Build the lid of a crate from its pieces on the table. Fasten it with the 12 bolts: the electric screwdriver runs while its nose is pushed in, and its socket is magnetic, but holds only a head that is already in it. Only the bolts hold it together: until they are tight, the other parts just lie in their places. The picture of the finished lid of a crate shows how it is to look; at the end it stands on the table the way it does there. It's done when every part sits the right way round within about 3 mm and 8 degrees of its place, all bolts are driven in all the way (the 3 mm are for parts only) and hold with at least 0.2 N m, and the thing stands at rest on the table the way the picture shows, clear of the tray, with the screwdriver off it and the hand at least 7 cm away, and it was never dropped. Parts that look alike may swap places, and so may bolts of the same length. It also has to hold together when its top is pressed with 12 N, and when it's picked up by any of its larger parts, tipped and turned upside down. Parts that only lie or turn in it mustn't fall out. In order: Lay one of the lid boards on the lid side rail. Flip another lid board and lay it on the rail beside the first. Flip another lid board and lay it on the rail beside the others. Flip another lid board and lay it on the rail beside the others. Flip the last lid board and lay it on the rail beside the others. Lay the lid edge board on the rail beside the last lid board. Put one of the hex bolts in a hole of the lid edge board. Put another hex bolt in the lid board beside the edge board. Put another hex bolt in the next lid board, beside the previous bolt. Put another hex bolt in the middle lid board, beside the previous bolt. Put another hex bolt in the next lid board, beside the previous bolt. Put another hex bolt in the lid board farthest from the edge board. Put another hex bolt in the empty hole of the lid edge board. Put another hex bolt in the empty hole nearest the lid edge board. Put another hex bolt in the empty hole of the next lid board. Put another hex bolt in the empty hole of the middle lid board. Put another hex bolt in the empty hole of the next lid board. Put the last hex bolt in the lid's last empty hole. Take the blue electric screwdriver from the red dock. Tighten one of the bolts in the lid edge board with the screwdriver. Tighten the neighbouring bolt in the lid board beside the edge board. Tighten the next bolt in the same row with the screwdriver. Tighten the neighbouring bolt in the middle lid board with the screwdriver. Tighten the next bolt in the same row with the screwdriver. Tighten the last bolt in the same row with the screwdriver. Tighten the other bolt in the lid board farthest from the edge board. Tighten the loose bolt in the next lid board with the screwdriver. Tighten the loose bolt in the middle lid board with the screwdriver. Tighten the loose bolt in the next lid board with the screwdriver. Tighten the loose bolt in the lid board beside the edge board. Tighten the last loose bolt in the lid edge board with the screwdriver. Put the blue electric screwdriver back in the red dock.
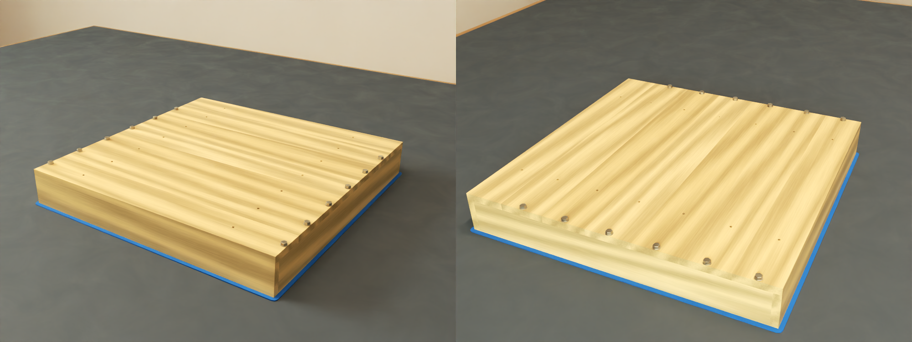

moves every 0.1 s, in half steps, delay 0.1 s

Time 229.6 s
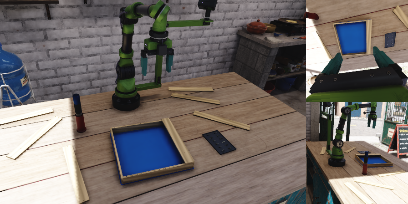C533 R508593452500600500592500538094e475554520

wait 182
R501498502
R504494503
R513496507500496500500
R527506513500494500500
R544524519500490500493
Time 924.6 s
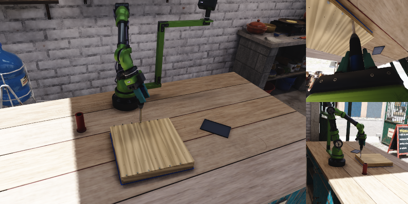C533 R498637472547586481538500592036e464555553

hold
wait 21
R495498498
R484496495
R470494491e509498495
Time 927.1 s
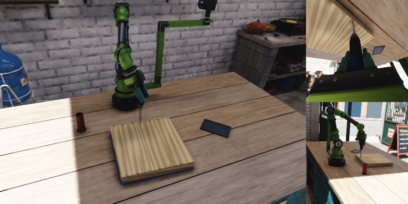C533 R497637471547586481538500592036e464555553

R457492487
R452492487
R466498491
R481506494
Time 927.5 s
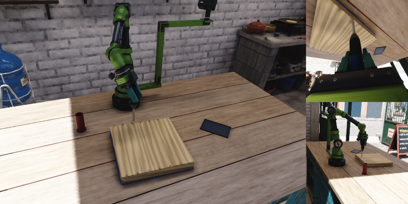C533 R488636469547586481538500592036e465555551

R492510498
R497512499
R500512500
R500512500
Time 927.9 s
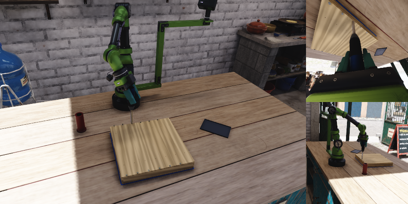C533 R487638468547586481538500592036e465554549

R500514500
R500512500
R501510502
hold
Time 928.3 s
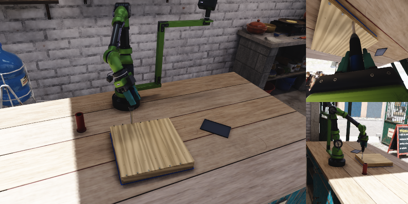C533 R487639468547586481539500592036e465554548

hold
hold
hold
hold
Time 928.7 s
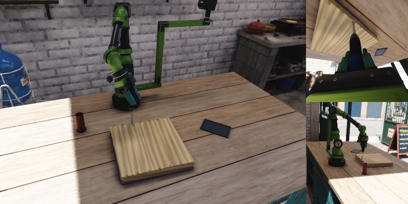C533 R487639468548586480538500592036e465554548

R500508500
hold
hold
hold
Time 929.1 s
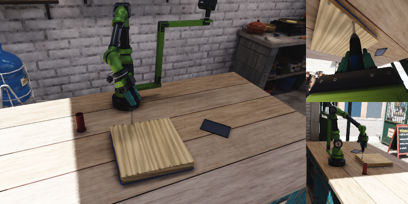C533 R487639468548586481538499592036e465554548

R501508502
hold
hold
hold
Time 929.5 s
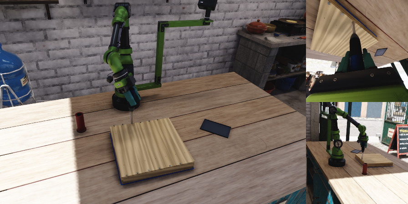C533 R487640468547586481538500592036e465554548

R501508502
hold
hold
R501508502
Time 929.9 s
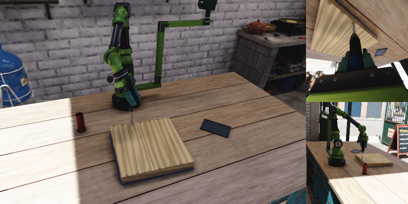C533 R487640468547586481538500592036e465554548

hold
hold
R500508500
hold
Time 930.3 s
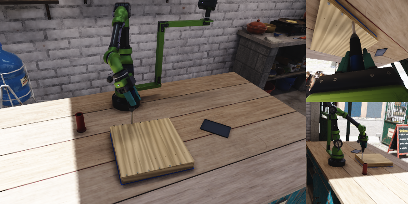C533 R487640468547586481538500592036e465554548

hold
hold
hold
hold
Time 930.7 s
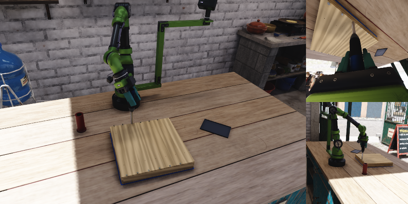C533 R487640468547586481538499592036e465554548

R501508502
hold
hold
hold
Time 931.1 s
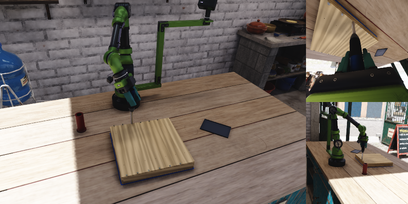C533 R487640468547586481538500592036e465554548

R501508502
hold
hold
R501508502
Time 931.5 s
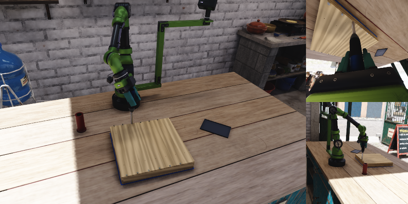C533 R487640468547586481538500592036e465554548

hold
hold
R501508502
hold
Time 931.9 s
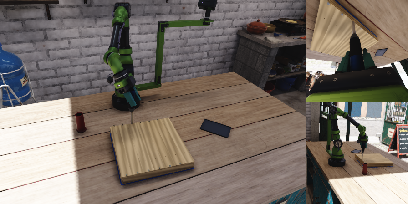C533 R487640468547586481538500592036e465554548

hold
R501508502
hold
hold
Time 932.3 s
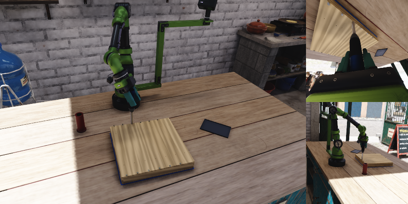C533 R487641468547586481538500592036e465554547

hold
hold
hold
hold
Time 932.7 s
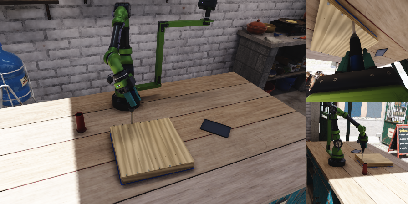C533 R487641468547586481538500592036e465554547

hold
R500508500
hold
hold
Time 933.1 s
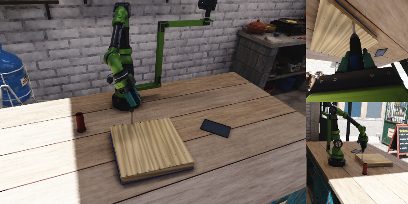C533 R487641468547586481538500592036e465554547

hold
R501502502
R501494502
R501488502
R500484500
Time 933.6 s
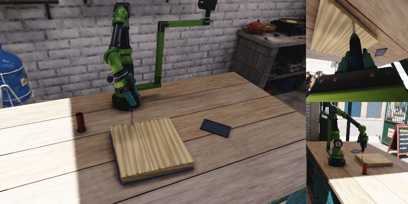C533 R487640468547586480538500592036e465554548

R500482500
R500490500
hold
hold
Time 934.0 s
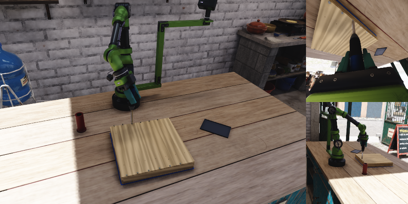C533 R487637468547586481538500592036e465554549

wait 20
R497498499
R489496497
R476496493
R459494488
R449490484
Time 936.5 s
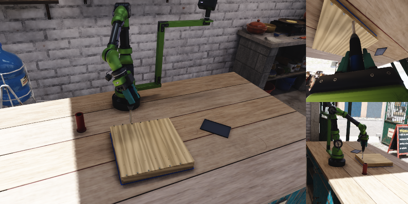C533 R485637467547586481538500592036e465554548

R458494489
R476502493
R489508497
R497510499
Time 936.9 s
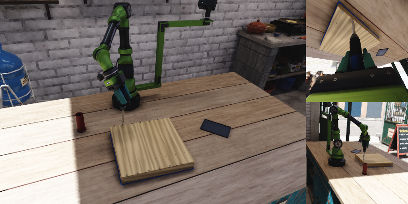C533 R476636465547586481538500592036e465554544

R500512500
R500514500
R501512502
R500512500
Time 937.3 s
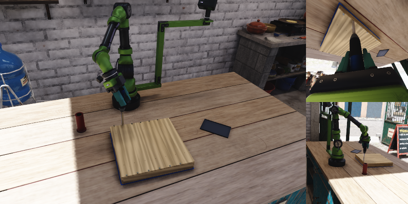C533 R476639465548586481538500592036e465553543

hold
hold
hold
hold
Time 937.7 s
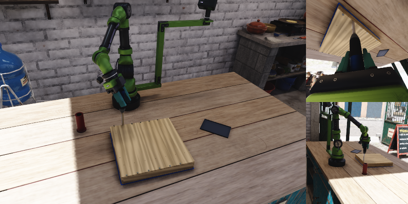C533 R476639465548586481539499592036e465553542

hold
hold
R501508502
hold
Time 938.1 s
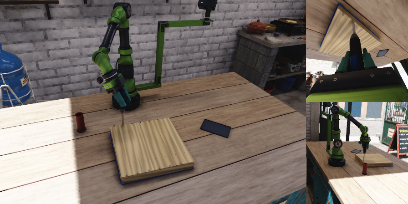C533 R476639465548586481539499592036e465553542

hold
hold
hold
hold
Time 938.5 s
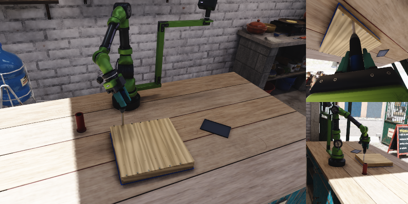C533 R476640465548586481538499592036e465553542

R501508502
hold
hold
hold
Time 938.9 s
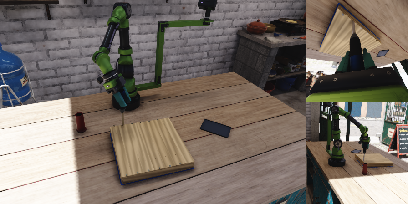C533 R476640465547586481539500592036e465553542

hold
hold
hold
hold
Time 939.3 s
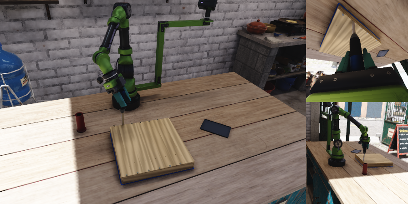C533 R476640465547586481538500592036e465553542

hold
R501508502
hold
hold
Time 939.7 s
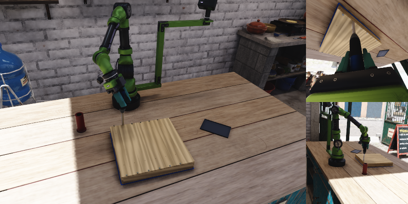C533 R476640465547586481538500592036e465553542

hold
hold
hold
hold
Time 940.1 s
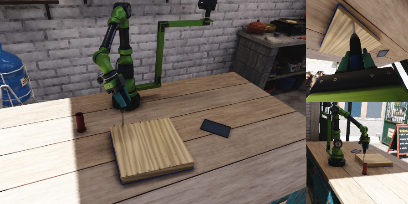C533 R476640465547586480538500592036e465553542

R500508500
hold
hold
hold
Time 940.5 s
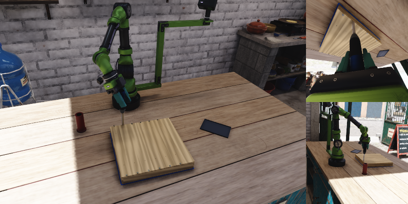C533 R476640465548586481538499592036e465553542

R501508502
hold
hold
hold
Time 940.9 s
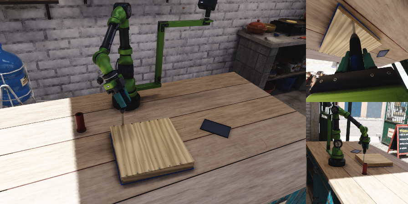C533 R476640465547586481539500592036e465553542

hold
hold
hold
R501508502
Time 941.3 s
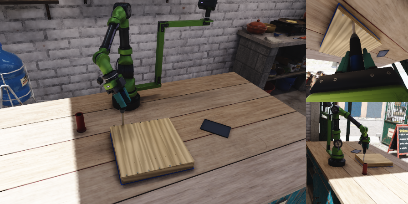C533 R476640465547586481538500592036e465553542

hold
hold
hold
hold
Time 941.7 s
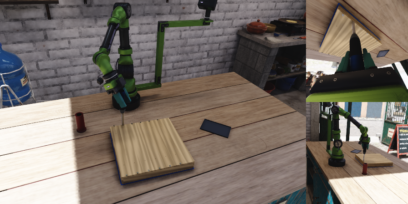C533 R476641465547586480539500592036e465553542

hold
hold
hold
hold
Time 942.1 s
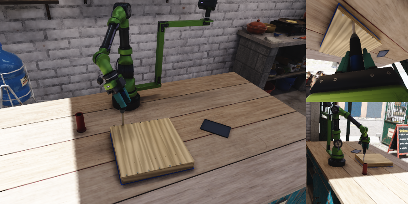C533 R476641465547586480538500592036e465553542

R500506500
hold
hold
R500504500
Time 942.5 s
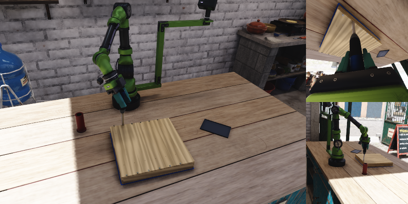C533 R476641465548586481538500592036e465553542

R501496502
R501488502
R501484502
R500480500
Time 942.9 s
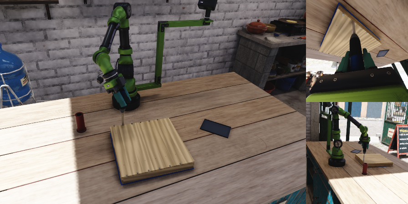C533 R476639465547586480538500592036e465553543

hold
hold
hold
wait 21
R489496497
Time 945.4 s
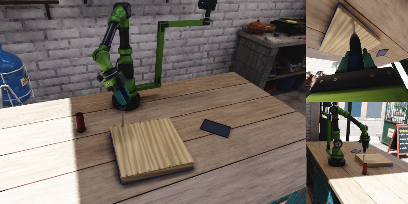C533 R476637465547586481538500592036e465553544

R476494493
R459492488
R451492485
R462498488
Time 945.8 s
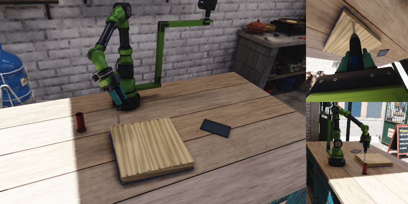C533 R470636463547586481538500592036e465553542

R479504495
R492508498
R497512499
R500514500
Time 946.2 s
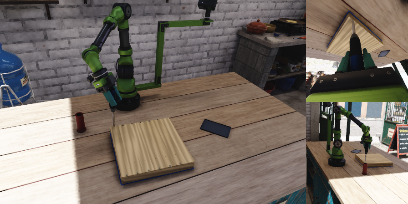C533 R466637462547586481538500592036e465553537

R500512500
R501512502
R501510502
R500510500
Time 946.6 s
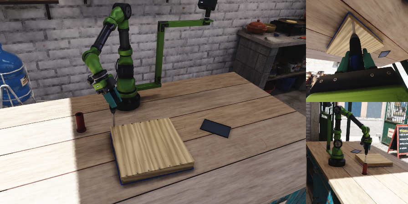C533 R466639462547586480539500592036e465553536

hold
hold
hold
hold
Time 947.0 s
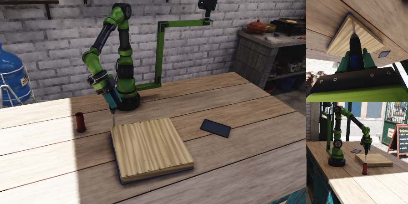C533 R466639462548586481539499592036e465553536

hold
hold
R502508499
hold
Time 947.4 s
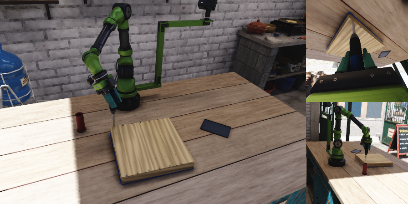C533 R466639462548586481539499592036e465553536

hold
R501508502
hold
hold
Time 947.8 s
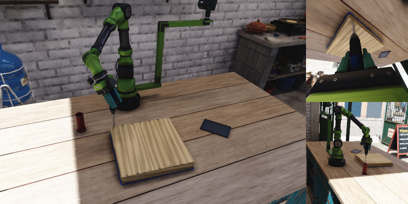C533 R466640462547586481539499592036e465553535

hold
hold
hold
hold
